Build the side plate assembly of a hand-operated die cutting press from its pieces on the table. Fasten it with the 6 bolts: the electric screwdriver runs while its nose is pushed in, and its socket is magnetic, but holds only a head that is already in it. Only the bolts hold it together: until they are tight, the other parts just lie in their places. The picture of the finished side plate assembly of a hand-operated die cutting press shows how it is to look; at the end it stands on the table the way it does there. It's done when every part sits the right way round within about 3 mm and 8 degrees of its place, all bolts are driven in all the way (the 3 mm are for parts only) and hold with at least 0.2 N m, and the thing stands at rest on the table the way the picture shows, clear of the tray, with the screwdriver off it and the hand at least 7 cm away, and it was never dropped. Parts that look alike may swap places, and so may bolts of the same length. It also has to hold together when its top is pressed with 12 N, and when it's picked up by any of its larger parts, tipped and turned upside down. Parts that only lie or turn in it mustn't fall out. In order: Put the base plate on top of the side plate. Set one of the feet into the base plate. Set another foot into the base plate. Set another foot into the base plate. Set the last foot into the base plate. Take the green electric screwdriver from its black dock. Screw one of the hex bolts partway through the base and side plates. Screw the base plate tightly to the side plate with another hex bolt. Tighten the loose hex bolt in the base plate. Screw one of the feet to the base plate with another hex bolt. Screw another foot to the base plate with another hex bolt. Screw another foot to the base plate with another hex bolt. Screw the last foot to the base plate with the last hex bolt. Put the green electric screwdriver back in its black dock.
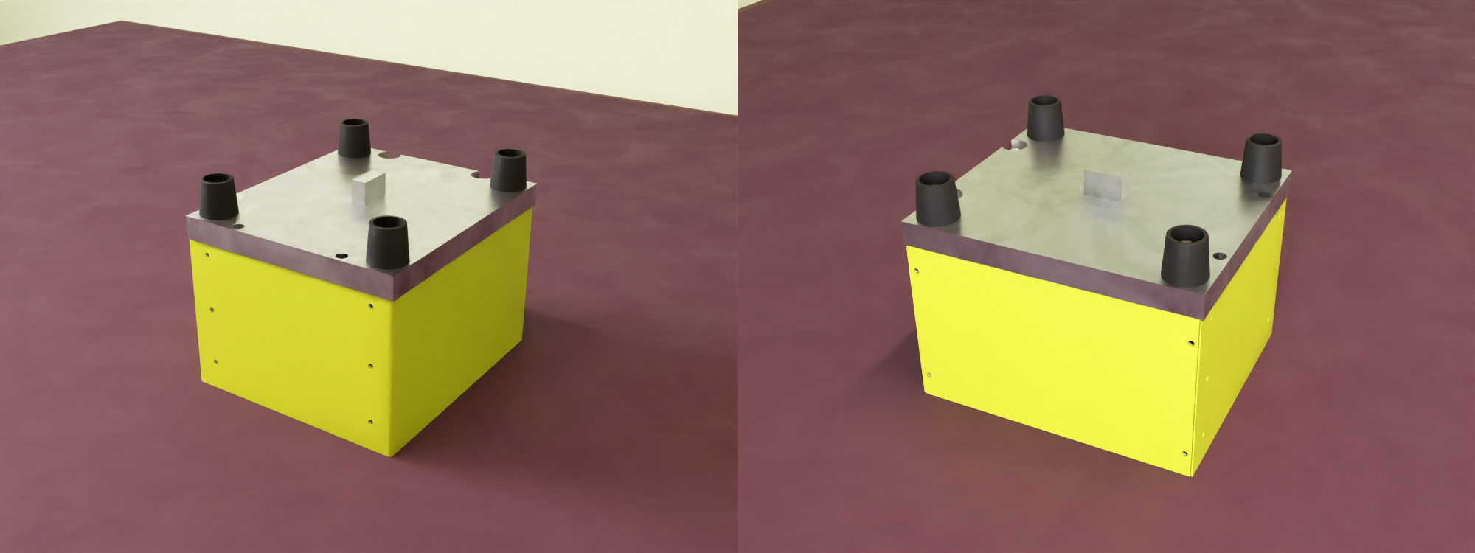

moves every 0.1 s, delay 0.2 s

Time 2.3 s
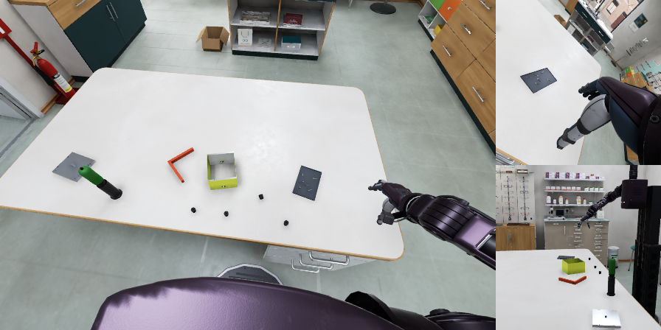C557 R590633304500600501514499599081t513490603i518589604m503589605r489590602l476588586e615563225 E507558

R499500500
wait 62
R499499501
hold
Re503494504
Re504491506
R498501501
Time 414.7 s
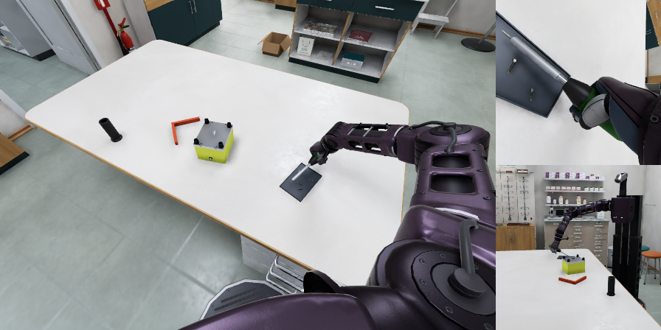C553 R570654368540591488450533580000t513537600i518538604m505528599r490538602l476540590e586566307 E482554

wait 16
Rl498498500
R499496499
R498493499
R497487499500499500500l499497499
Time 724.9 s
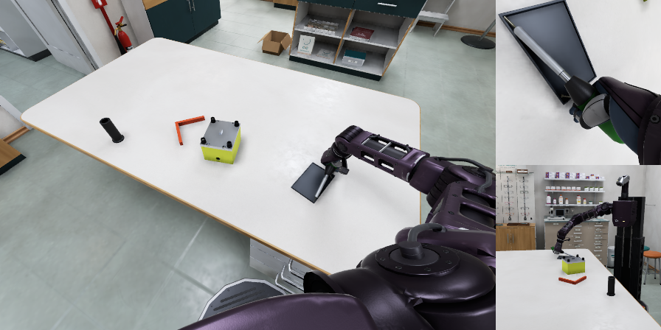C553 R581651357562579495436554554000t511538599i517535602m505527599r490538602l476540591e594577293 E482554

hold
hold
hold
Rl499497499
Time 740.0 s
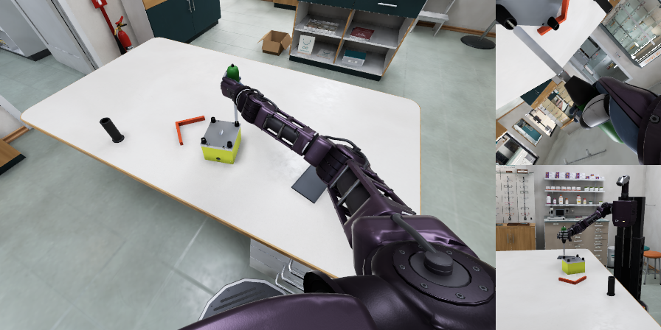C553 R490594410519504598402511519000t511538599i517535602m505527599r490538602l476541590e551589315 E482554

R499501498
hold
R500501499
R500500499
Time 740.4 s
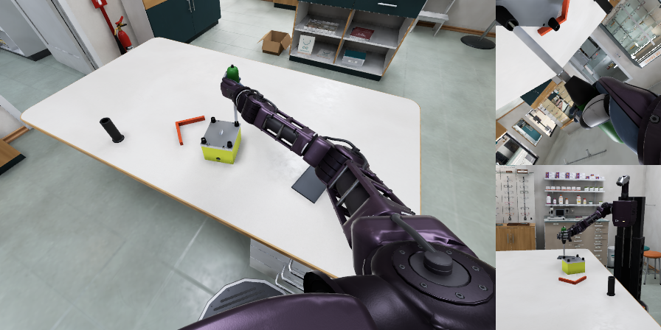C553 R490595409519505598402511519000t511538599i517535602m505527599r490538602l476541590e550589315 E482554

hold
hold
hold
hold
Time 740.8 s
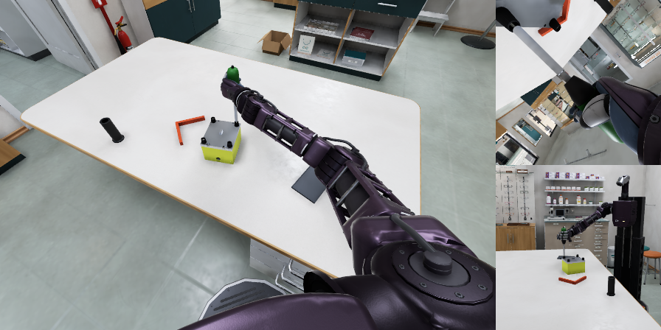C553 R490595410519504598402511519000t511538599i517535602m505527599r490538602l476541590e550589315 E482554

hold
hold
hold
hold
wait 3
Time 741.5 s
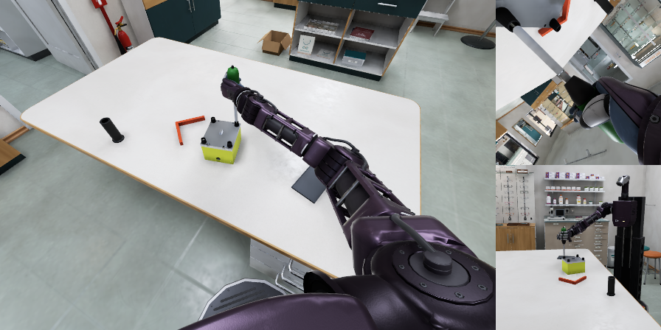C553 R490595410519504598402511519000t511538599i517535602m505527599r490538602l476541590e550589315 E482554

hold
R500498499
hold
R501498499501499500500
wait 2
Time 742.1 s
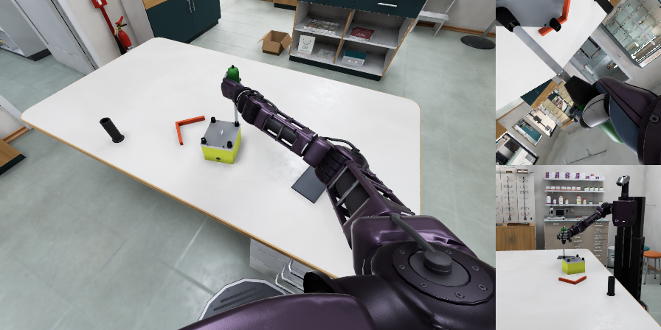C553 R490595410519504598402511518000t511538599i517535602m505527599r490538602l476541590e550589315 E482554

hold
R499499498
hold
hold
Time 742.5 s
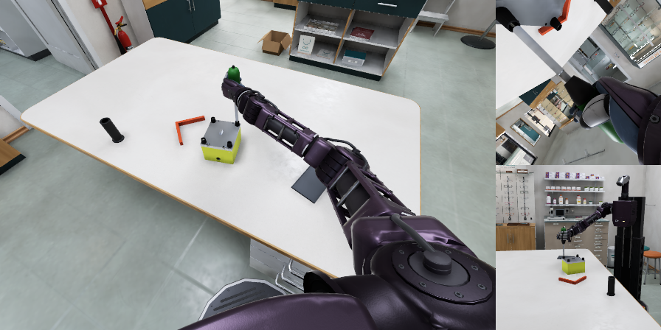C553 R491595410519503598402511518000t511538599i517535602m505527599r490538602l476541590e551590314 E482554

hold
Rl498497500
hold
Rl498497499
Rl499496499
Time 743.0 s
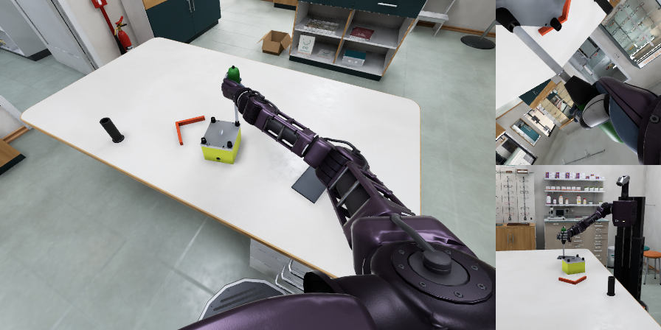C553 R491595410518503598402511518000t511538599i517535602m505527599r490538602l475542591e551590314 E482554

hold
hold
R500499498
R500500498
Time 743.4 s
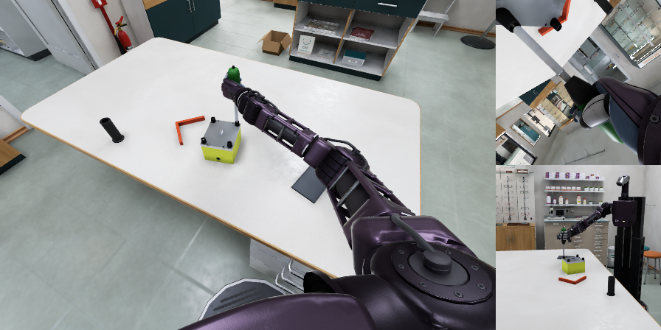C553 R490595410518503598402511518000t511538599i517535602m505527599r490538602l475541591e551590314 E482554

R500501499
R499501499
R499501498
Rl500496498
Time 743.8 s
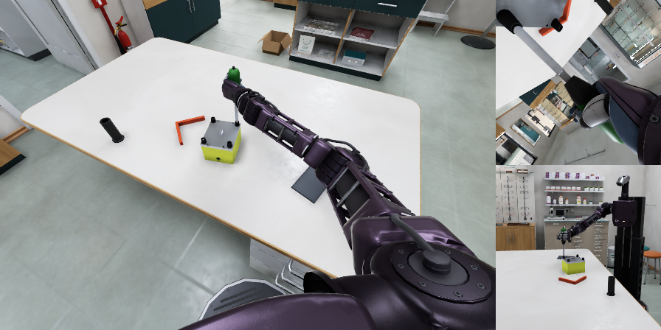C553 R491596410518503598402511518000t511538599i517535602m505527599r490538602l475541591e550590314 E482554

R500498499i497475481
hold
Ri497475480
R499498498
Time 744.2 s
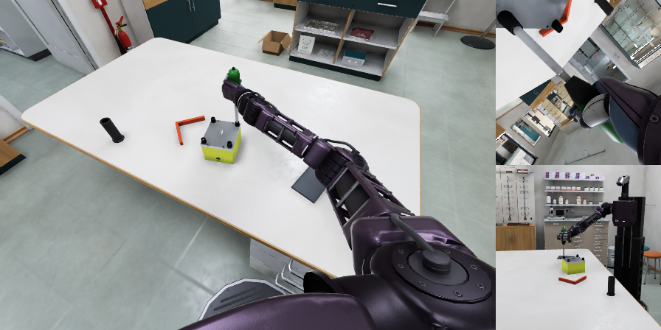C553 R491596410518504598402511518000t512538599i517535602m505527599r490538602l476540590e550590314 E482554

Rl498498500
hold
hold
Rl499497499
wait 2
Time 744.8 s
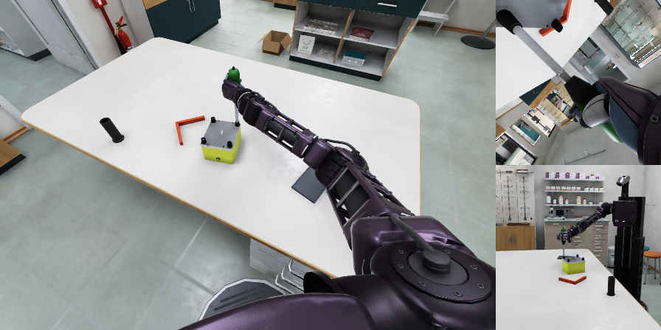C553 R491596410518503598402511518000t511538599i517535602m505527599r490538602l476541591e550590314 E482554

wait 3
R498499498
R497499499
R496499499
hold
R499499498
R501499497
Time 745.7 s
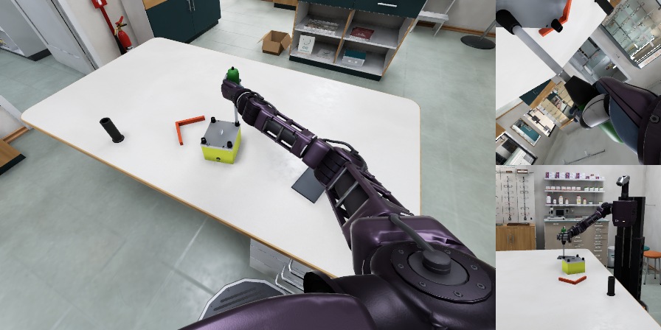C553 R490596410518503598402511518000t511538599i517535602m505527599r490538602l476541591e549590314 E482554

R502499497
R503499498
R503498498
R503498497
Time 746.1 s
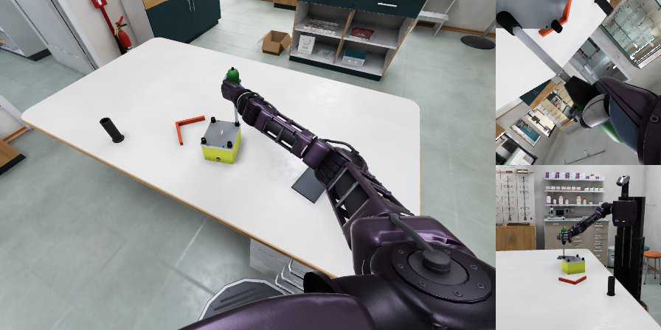C553 R490596409518503598402511518000t511538599i517535602m505527599r490538602l476541591e550590314 E482554

R500499498
R498499499
R496499500
R496499500
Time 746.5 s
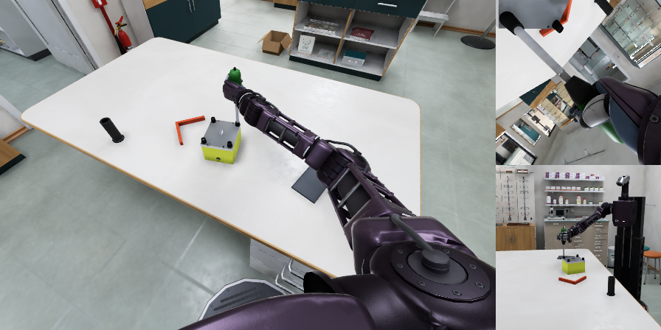C553 R491596409518503598402510518000t511538599i517535602m505527599r490538602l476541591e551590314 E482554

R496498500
R497498500
hold
R500498498
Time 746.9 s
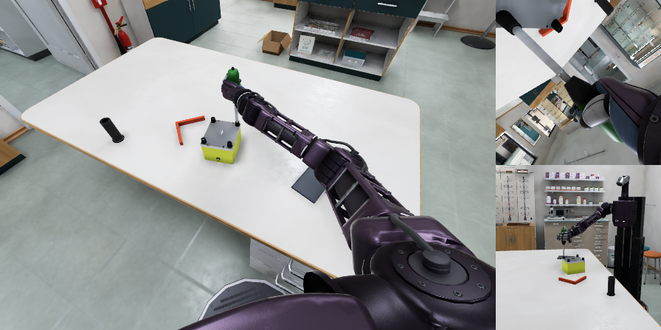C553 R490596410519504598402511518000t511538599i517535602m505527599r490538602l476541591e550590314 E482554

R502498497
R503499497
R503499498
hold
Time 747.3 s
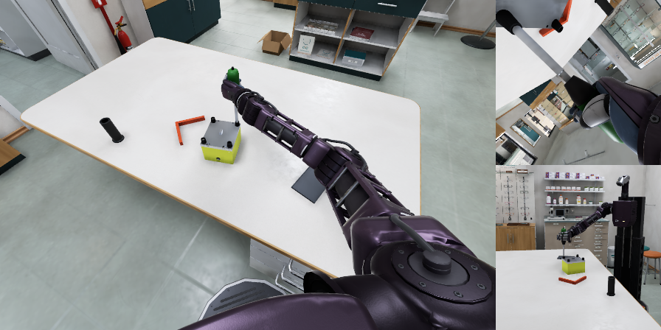C553 R490596410518503598402511518000t511538599i517534602m505527599r490538602l476541591e551590314 E482554

R500499499
R498499499
R497499499
R497499499
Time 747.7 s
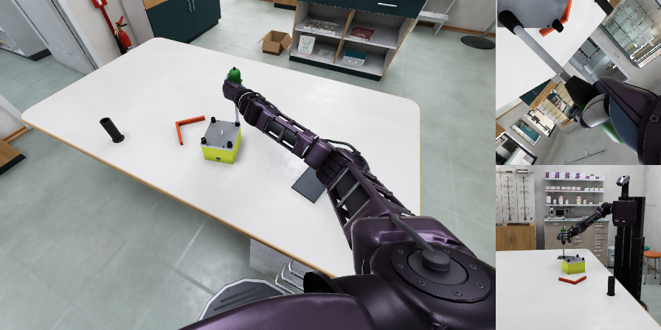C553 R491596410518504598402510518000t511538599i517534602m505527599r490538602l476541591e551590314 E482554

hold
hold
hold
hold
hold
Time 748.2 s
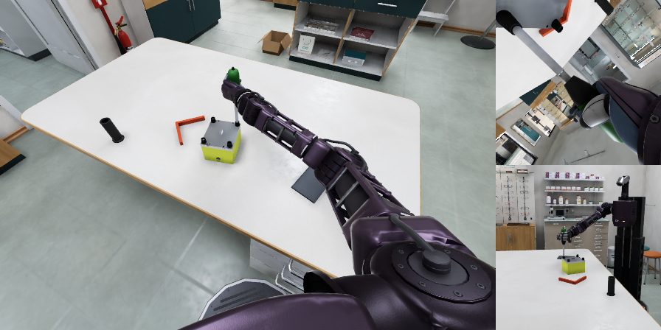C553 R490596410518504598402511518000t511538599i517534602m505527599r490538602l476541591e550590314 E482554

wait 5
R499499498
R499501498
R499502498
R499503498
R499504499
hold
Rl500497499
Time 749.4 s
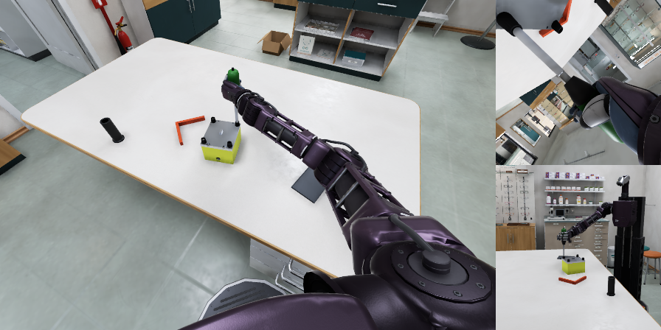C553 R490597410518504598402511518000t511538599i517534602m505527599r490538602l475541591e550591314 E482554

hold
hold
hold
R500502499
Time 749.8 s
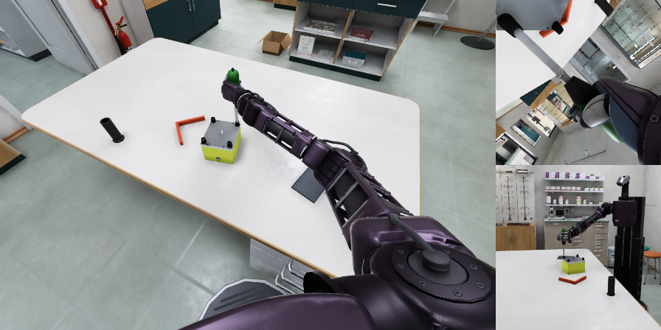C553 R490597410518504598402511518000t511538599i517534602m505527599r490538602l475541591e550591314 E482554

hold
R500503499
hold
hold
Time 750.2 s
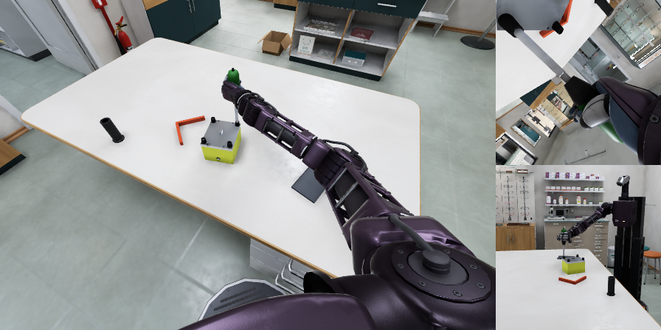C553 R490597410518504598402511518000t511538599i517534602m505527599r490538602l475541590e550591314 E482554

R500502499
hold
R500503499
hold
